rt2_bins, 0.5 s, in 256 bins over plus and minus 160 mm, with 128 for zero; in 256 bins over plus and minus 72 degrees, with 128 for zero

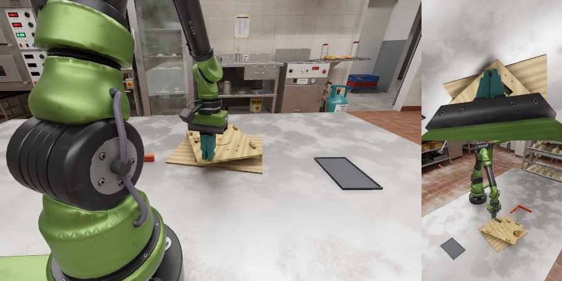R 301 -127 48, -4 1 -100, 37 93 0, 5. Camera -174 -122 314, 90 -2 -43, -3 -100 -1

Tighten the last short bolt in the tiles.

0 129 130 128 127 128 103 254
